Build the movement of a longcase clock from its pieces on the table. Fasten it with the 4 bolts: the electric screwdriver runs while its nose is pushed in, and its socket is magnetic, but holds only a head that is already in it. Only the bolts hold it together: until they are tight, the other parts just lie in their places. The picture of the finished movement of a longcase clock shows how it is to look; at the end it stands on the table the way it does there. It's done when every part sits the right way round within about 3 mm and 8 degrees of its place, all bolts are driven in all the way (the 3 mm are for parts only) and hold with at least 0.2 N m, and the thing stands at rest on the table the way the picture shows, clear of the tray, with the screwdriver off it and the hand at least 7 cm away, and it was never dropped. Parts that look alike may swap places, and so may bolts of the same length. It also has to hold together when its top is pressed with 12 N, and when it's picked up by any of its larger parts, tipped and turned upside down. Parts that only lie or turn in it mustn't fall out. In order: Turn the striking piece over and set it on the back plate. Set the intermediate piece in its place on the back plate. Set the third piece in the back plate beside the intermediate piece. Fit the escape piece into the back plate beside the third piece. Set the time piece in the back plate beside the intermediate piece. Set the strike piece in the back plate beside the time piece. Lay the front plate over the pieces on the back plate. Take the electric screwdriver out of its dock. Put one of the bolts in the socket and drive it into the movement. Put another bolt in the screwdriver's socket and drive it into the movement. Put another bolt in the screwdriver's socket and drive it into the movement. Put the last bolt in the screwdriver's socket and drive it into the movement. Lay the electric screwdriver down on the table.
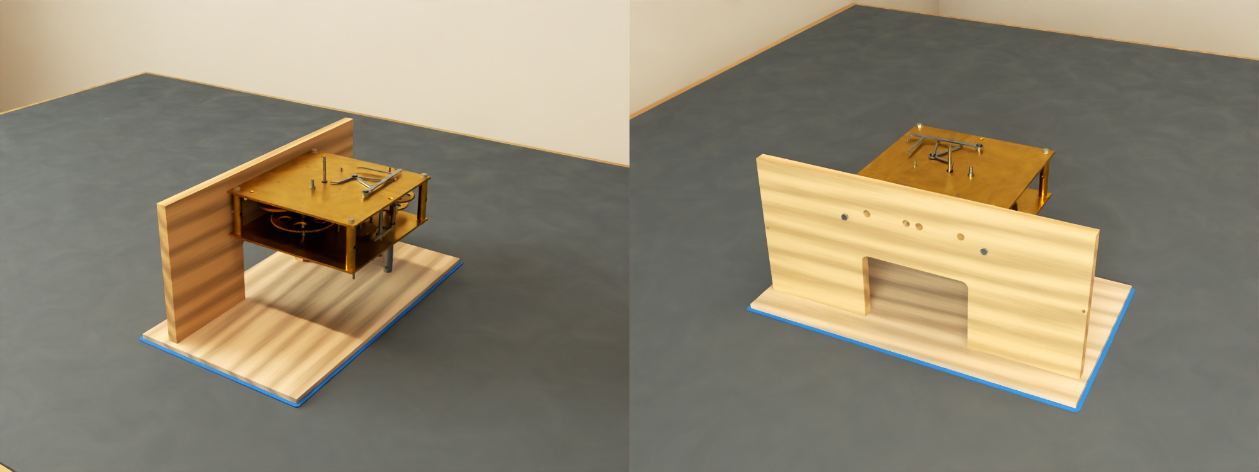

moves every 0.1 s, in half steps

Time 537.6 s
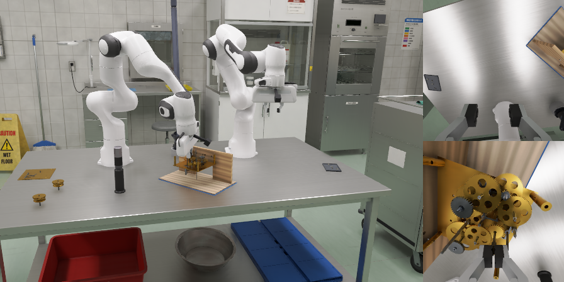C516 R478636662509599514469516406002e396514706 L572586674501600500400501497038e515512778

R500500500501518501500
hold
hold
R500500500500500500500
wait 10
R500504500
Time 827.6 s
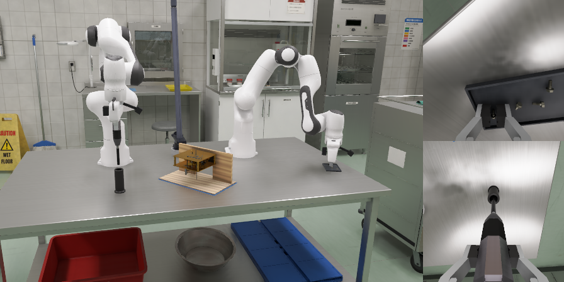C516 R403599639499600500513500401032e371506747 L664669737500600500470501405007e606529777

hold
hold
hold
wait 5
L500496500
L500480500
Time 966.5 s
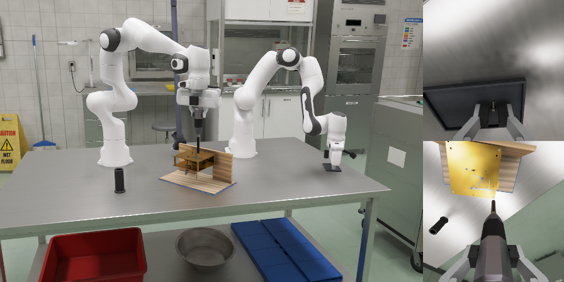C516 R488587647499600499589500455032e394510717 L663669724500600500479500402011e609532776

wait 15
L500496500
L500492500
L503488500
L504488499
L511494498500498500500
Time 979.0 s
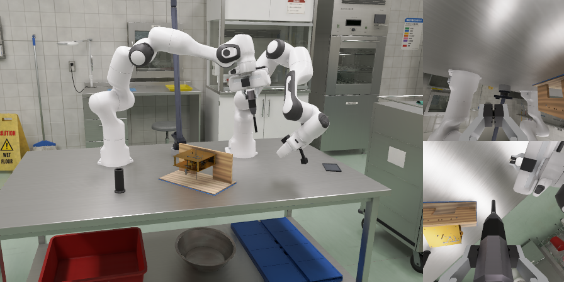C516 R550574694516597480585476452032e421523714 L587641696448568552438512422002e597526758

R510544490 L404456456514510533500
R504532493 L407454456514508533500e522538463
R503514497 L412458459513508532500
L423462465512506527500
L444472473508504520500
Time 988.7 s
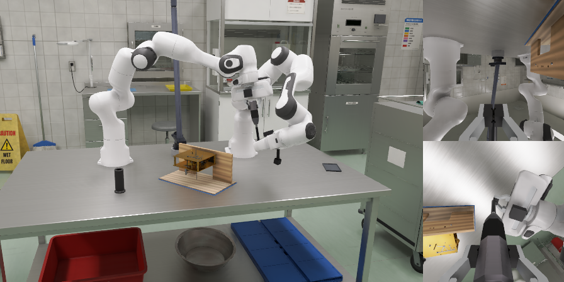C516 R552585692517597481584476452032e424526712 L559628684436542564429501429002e601536746

L501496499489500488500
L501498499489500488500e485476516
L501498499489500488500
L500498500489500488500
hold
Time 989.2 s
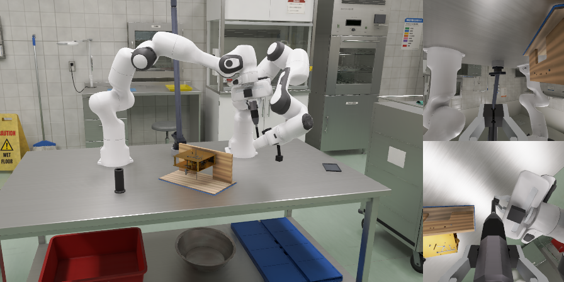C516 R552585692517597481584476452032e424526712 L560627683441555559429501429002e597529749

L500498500
hold
L500498500500500500500
hold
R501502499
R501508499
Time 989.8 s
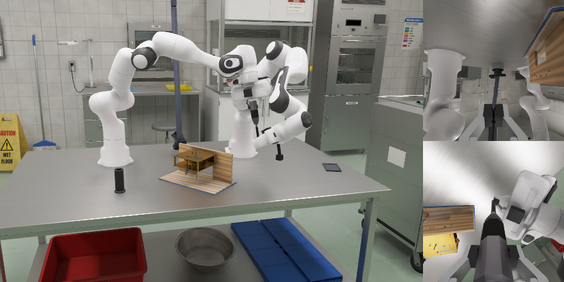C516 R552585692517597481584476452032e424526712 L560627683442557559430501429002e596528750

R501510499
R501512499
hold
R500508497
R500506497
hold
R503506497
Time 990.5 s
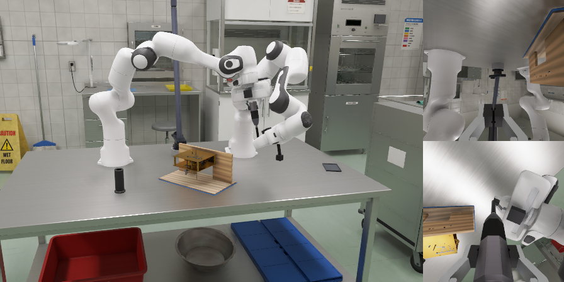C516 R552586691517597481584476452032e424526712 L560628683442557558430501429002e596529750

R503506500
R501504501
R499498501
R497494500
hold
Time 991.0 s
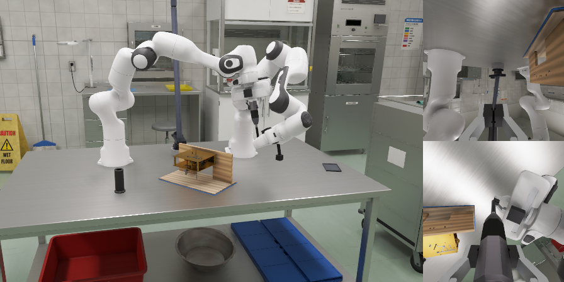C516 R552585692517597480584476452032e424526712 L560627683442557559429501429002e596528750

hold
L500500500
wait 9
L500498500501500501500
L499500501508500509500
L497500503516500518500
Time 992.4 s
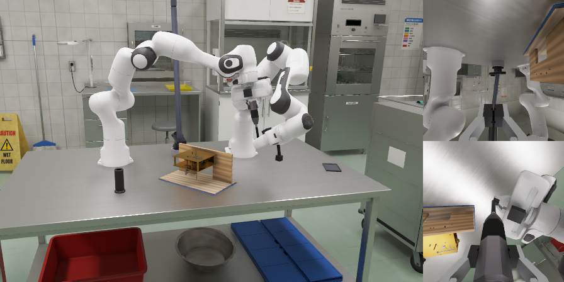C516 R552585692517597480584476452032e424526712 L560627683440552561430501429002e597530749

L497502503520500522500
L497500503522500521500
L497500503522500521500
L497500503521500519500
L497500503512500513500e520532489
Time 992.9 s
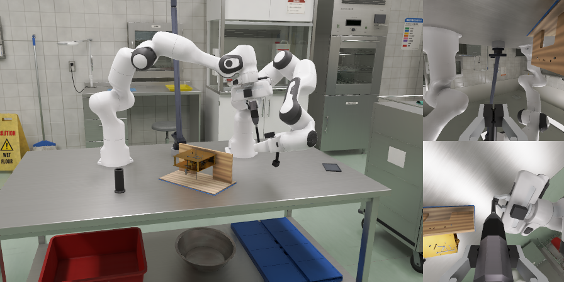C516 R552585692517597481584476452032e424526712 L559628684432528568430501429002e604541743

hold
L500498500
L500498500500500500500
hold
R501502499
R501508499
R501510499
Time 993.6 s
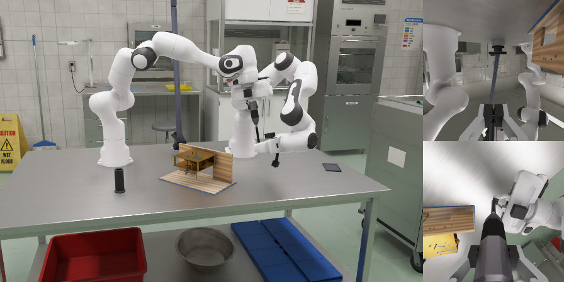C516 R552586692517597481584476452032e424526712 L559628684432527568430501429002e605543743

R501512499
hold
R500510497
R502506496
hold
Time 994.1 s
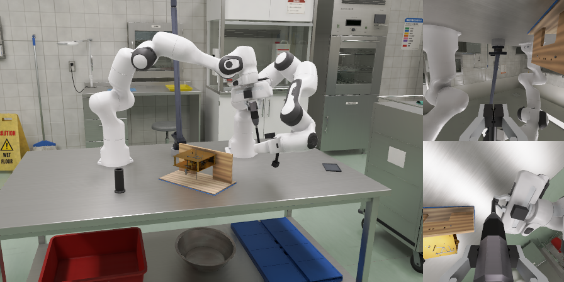C516 R552586692517597481584476452032e424526712 L559628684432528568430501429002e605543743

hold
R504506499499500499500
hold
R501506501
R499502501
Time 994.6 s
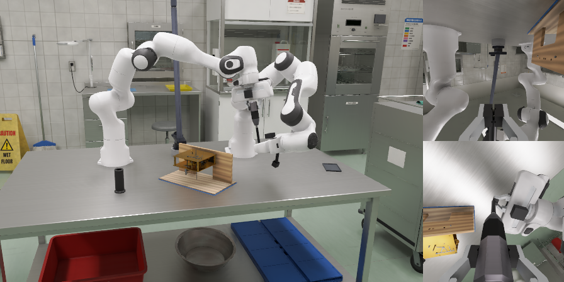C516 R552586692517597481584476452032e424527712 L559628684432527568429501429002e605543743

R499494501
R499494499
R500496500
hold
hold
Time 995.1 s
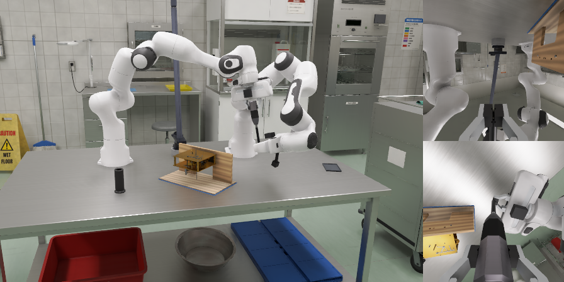C516 R552586692517597481584476452032e424526712 L559627684432527568429501429002e605543743

hold
L500502500500500500507
hold
hold
hold
hold
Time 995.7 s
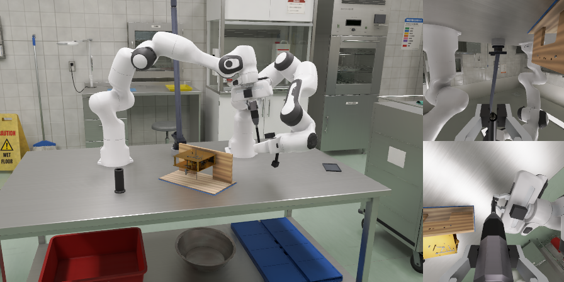C516 R552586692517597481584475452032e424526712 L559628684432527568429501429008e605543742

L507498493
L513496485
L526496473
L535494464
L537496466
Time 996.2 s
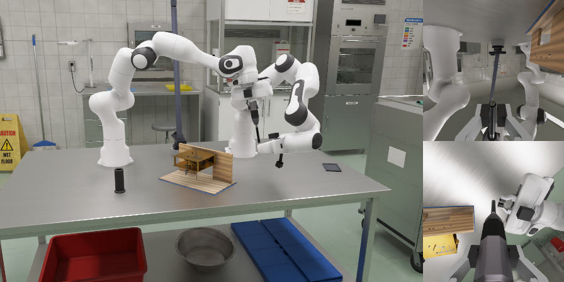C516 R552586692517597480584475452032e424526712 L564627679432527568430501429008e606546740

L526498473
L515500484
hold
hold
hold
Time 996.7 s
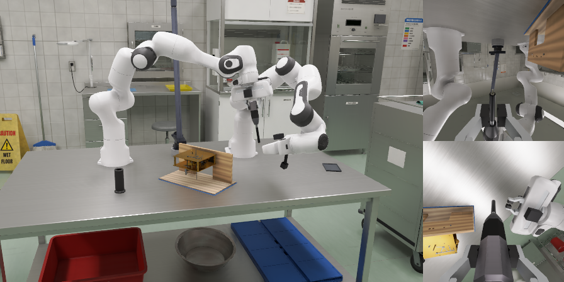C516 R552586692517597481584475452032e424526712 L568626675432527568429501429008e606549738

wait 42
R489498500 L504498502495500494500
R473498501501500501500 L508498506486500485500
R449496501504500504500 L515496510475498474500e483436540
R426498500507498507500 L521498516466498463500
R407496500507498507500 L526496519459498456500
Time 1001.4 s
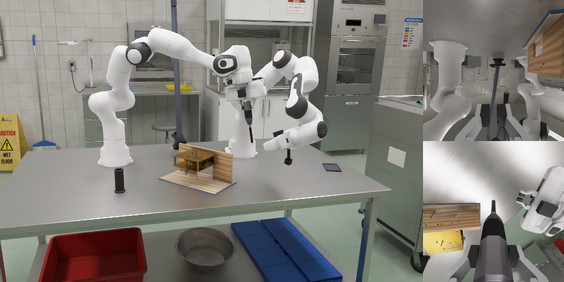C516 R542586692515597483585479452032e416520714 L570626677438548562430501428008e602538745

R395496499507500507500 L528494518456498453500
R391496501508500509500 L533486515453498453500e405396575
R391496501508500509500 L538476511453498453500
R398494499508500509500 L539468504459498456500
R408494501507500507500 L538466500463498461500
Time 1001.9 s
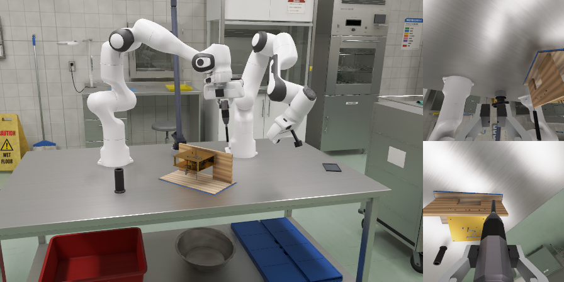C516 R518585692510599489586486452032e397509726 L578622680462585537432501427008e576512762

R415496500505500509500 L538468497466498463500e282460501
R409496503505500509500 L541466497465498462500
R400496501508500509500 L543460496463498461500
R397492501508500509500 L537460496467498465500
R402494501508500509500e443498550 L526470495477500475500
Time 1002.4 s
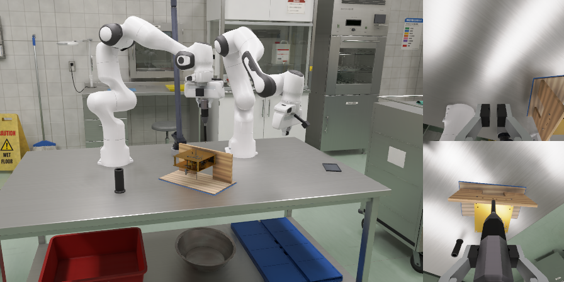C516 R491585692503600496587496451032e383506742 L590613680495600505433500426008e529509764

R425504502504500507500 L514484498488500487500
R450518500503500506500
R476526501
R492526500
R500516500
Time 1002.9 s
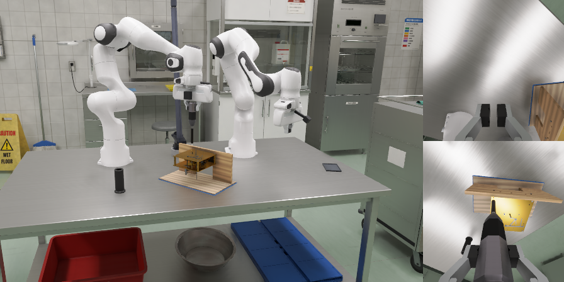C516 R480589692499600499587500451032e377506747 L591611680500600500433500426008e524510765

hold
hold
hold
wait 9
R500504500
R501508501
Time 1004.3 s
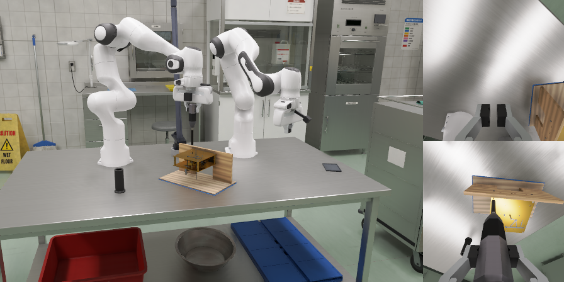C516 R480591692499600499587500451032e378506746 L591611680500600500433500426008e525510765

R500510503
R501508501
hold
hold
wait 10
R500500500
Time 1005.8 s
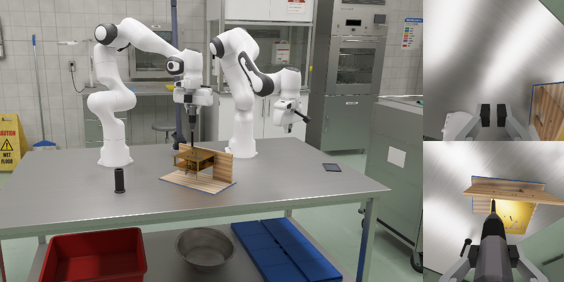C516 R480592693499600499587500451032e378506746 L591611680500600500433500426008e524510765

hold
R499502501
hold
R500500500
hold
R500500500
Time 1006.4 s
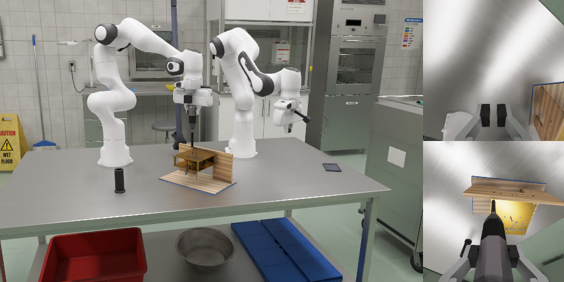C516 R480593693499600499587500451032e378506746 L591611680500600500433500426008e524510765

R500502500
hold
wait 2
R500500500
hold
hold
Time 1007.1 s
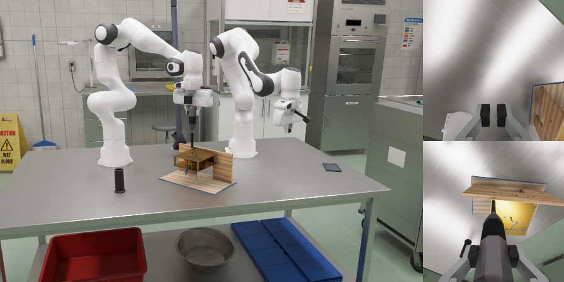C516 R480594693499600499587500451032e378506746 L591611680500600500433500426008e524510765

R500500500
hold
hold
R500500500
hold
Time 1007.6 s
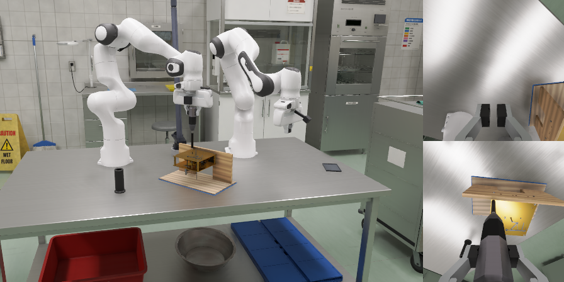C516 R480594693499600499587500451032e378506745 L591611680500600500433500426008e524510765

hold
hold
R500500500
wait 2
R500500500
hold
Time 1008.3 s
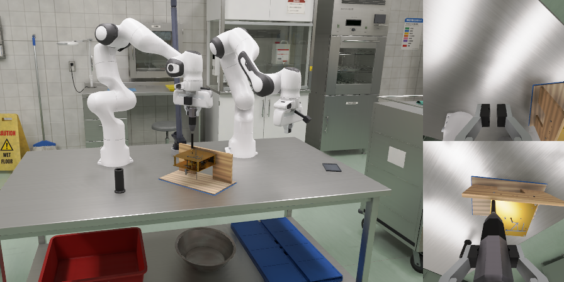C516 R480595693499600499587500451032e379506745 L591611680500600500433500426008e524510765

hold
hold
R499500501
hold
R500500500
R500500500501500501500
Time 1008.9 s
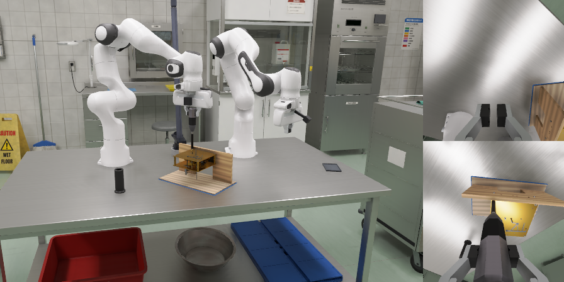C516 R480595693499600499587500451032e379506745 L591611680500600500433500426008e524510765

hold
hold
R500502500
hold
hold
R497502500
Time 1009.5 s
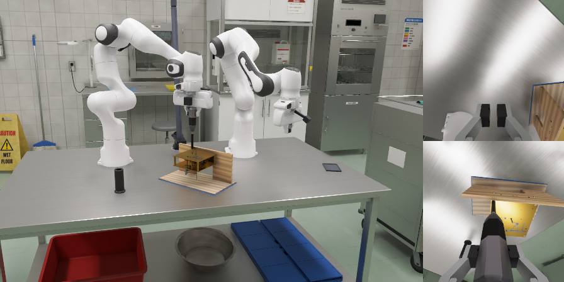C516 R480595693499600499587500451032e379506745 L591611680500600500433500426008e524510765

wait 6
R500500500
hold
hold
hold
hold
hold
R500504500
R500508500
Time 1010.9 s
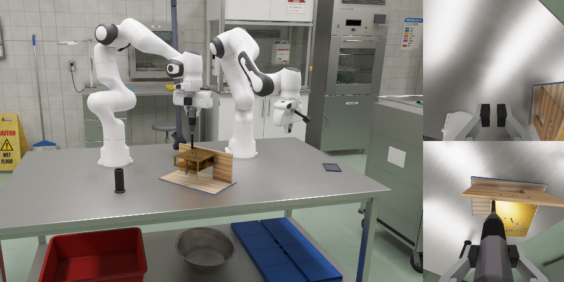C516 R480595693499600499587500451032e379506745 L591611680500600500433500426008e524510765

hold
R499506501
R499508501
hold
hold
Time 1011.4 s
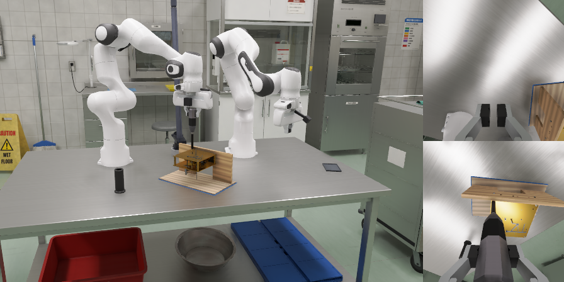C516 R480596693499600499587500451032e379506745 L591611680500600500433500426008e524510765

R500508500
hold
hold
R497508500
hold
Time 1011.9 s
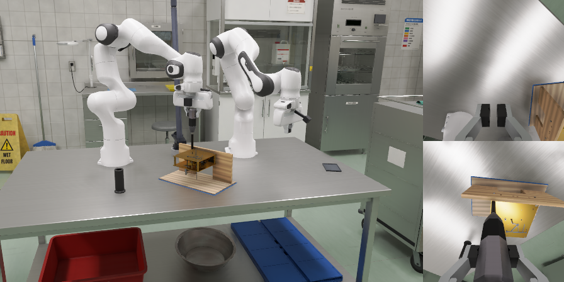C516 R480596693499600499587500452032e379506745 L591611680500600500433500426008e524510765

R499508501
hold
R500510500
hold
hold
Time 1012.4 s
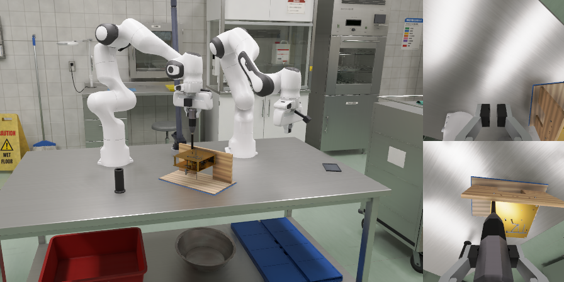C516 R480597693499600499587500452032e379506745 L591611680500600500433500426008e524510765

hold
R499510501
hold
hold
hold
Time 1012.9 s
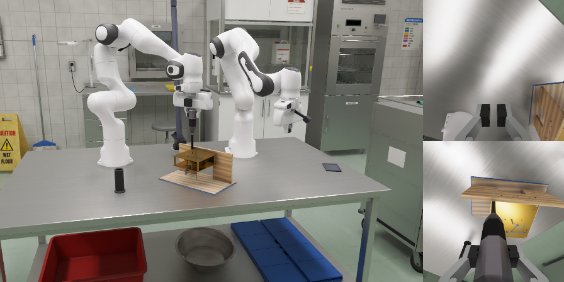C516 R480597693499600499587500452032e379506745 L591611680500600500433500426008e524510765

hold
hold
R499510501
hold
hold
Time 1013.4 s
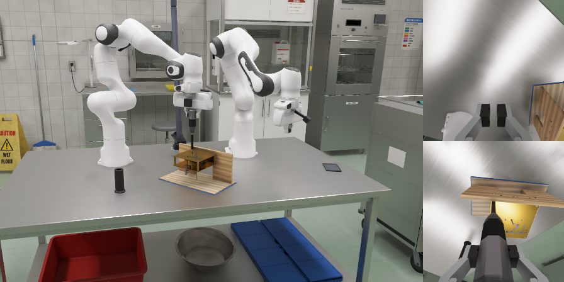C516 R480597693499600499587500452032e379506745 L591611680500600500433500426008e524510765

hold
hold
hold
hold
hold
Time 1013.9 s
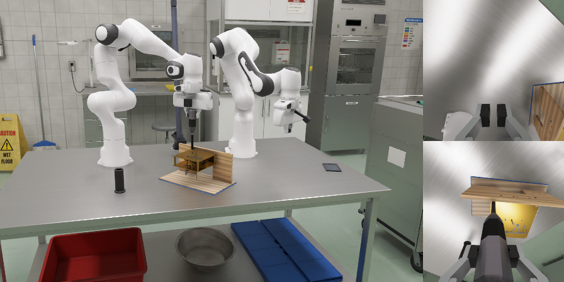C516 R480597693499600499587500452032e379506745 L591611680500600500433500426008e524510765

hold
hold
Re495498477
hold
R499510499
hold
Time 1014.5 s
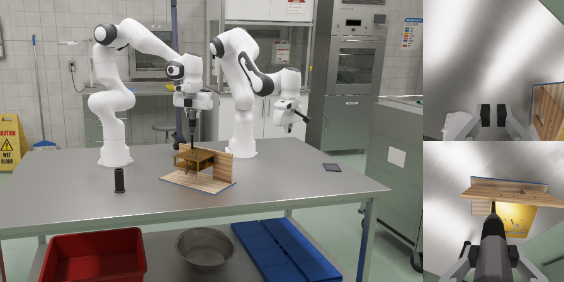C516 R480597693499600499588500452032e378505742 L591611680500600500433500426008e524510765

hold
hold
hold
hold
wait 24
R497502500
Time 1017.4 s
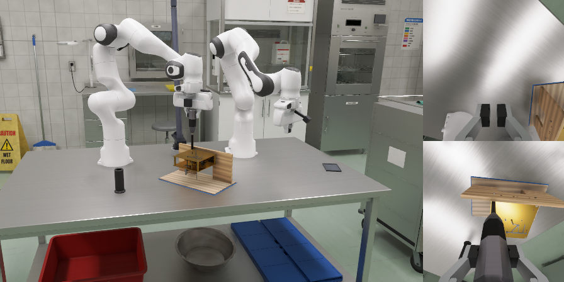C516 R480597693499600499587500452032e378505742 L591611680500600500433500426008e524510765

R497492500
R497474500
R499460499
R500450500
R501460499
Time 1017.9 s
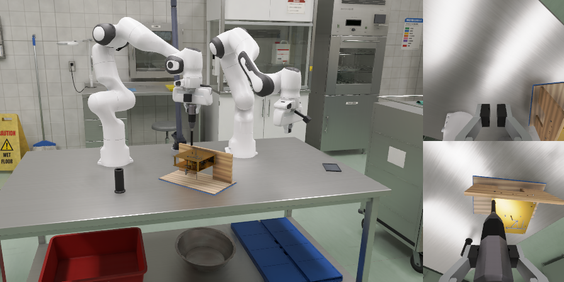C516 R479591693499600499587501451032e376505744 L591611680500600500433500426008e525510765

R501476499
hold
hold
hold
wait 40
R496500498500502500500
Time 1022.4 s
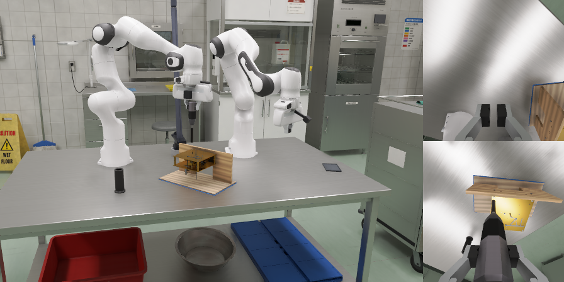C516 R479588692499600499587501451032e376505744 L591611680500600500433500426008e524510765

R485506490501506501500
R470514479504512504500
R449524466505522509500
R432530457505528511500
R421534448507532513500
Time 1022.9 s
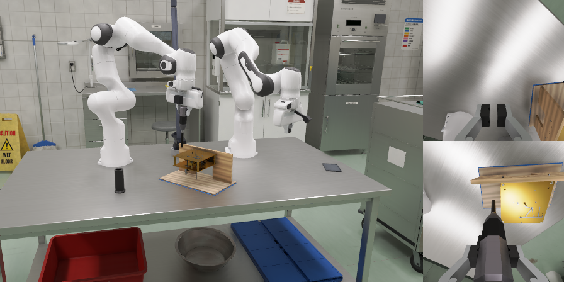C516 R467593685493600504578508437032e374505744 L591611680500600500433500426008e524510765

R418536445505534514500
R416536445505536514500
R417536446504536516500
R416534445502534517500
R416534445502534517500
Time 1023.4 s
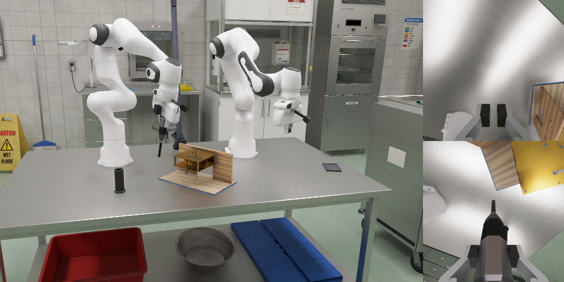C516 R446603671482598511552519417032e375505742 L591611680500600500433500426008e524510765

R416534445501534518500
R416536445501534518500
R417534443499534520500
R417534443498534518500
R417532443498534518500
